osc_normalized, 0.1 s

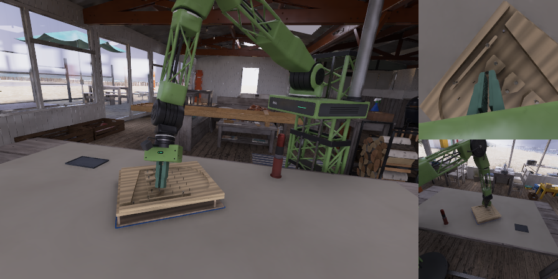R 847 316 53, 15 40 -91, 85 -51 -9, 6. Base. Camera 907 905 379, -33 -91 -26, -94 33 5

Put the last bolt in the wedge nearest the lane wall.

[0.000, 0.000, 0.000, 0.000, 0.000, 0.000, 0.60, 0.000, 0.000, 0.000]
